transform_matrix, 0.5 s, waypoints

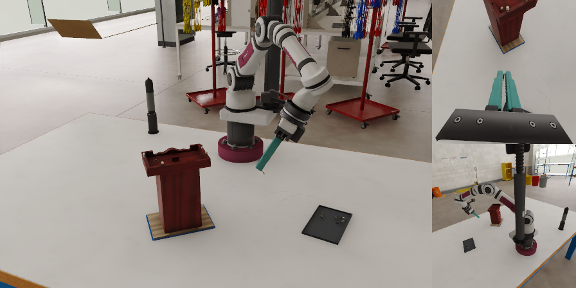R 423 209 195, 17 -46 -87, -98 -14 -12, 6. Camera 1274 463 649, -83 -37 -41, -40 92 -2
matrix: 0.072 -0.983 0.170 0.423 -0.875 -0.144 -0.463 0.209 0.479 -0.115 -0.870 0.195; gripper: 0.006

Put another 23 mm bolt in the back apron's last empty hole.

matrix: 0.046 -0.977 0.209 0.473 -0.478 -0.205 -0.854 0.103 0.877 -0.060 -0.476 0.255; gripper: 0.000
